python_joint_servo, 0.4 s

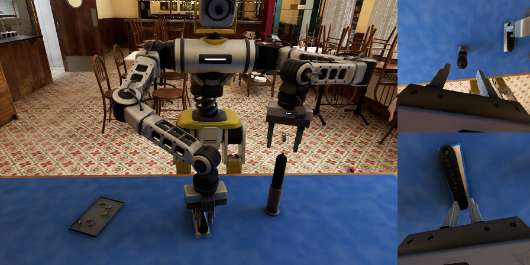R joints 71 14 -98 69 -103 73 -130, 487 -51 38, 0 0 -100, -15 99 0, 23. L joints 88 46 -84 112 91 -95 -135, 409 172 245, 0 0 -100, -34 -94 0, 62. Torso joints 440. Base. Camera 1024 -98 588, -90 4 -44, 4 100 2
right.servo_j([1.247, 0.242, -1.705, 1.206, -1.798, 1.266, -2.268])
right.gripper.move(0.023)
left.servo_j([1.539, 0.811, -1.463, 1.949, 1.580, -1.657, -2.351])
left.gripper.move(0.062)
torso.move(0.440)
base.move(0.000, 0.000, 0.000)

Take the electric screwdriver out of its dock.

right.servo_j([1.300, 0.353, -1.680, 1.362, -1.784, 1.321, -2.085])
right.gripper.move(0.020)
